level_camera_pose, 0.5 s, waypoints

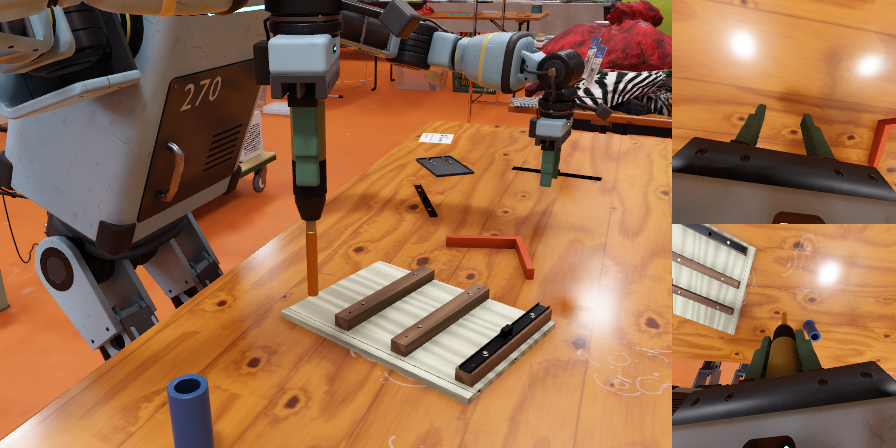R -26 174 586, 0 100 0, -10 0 -100, 32. L 416 396 1235, 0 100 0, -48 0 -88, 50. Base. Camera 471, -1 37 93, 100 2 0
R493544397500600500490500400032 L604599559500600500452500412050 B500500500

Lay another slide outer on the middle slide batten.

R494543397500600500490500400000 L604599559500600500451500413050 B498586500
